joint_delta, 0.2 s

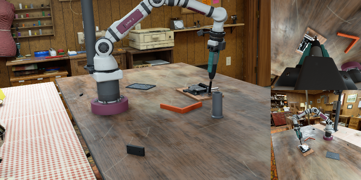R joints 18 47 68 -14 86 15, 472 -105 149, -4 20 -98, -88 -47 -5, 33. Camera -315 -1402 450, 29 92 -25, 95 -32 -7

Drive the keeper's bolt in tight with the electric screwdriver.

R486488520493479526490
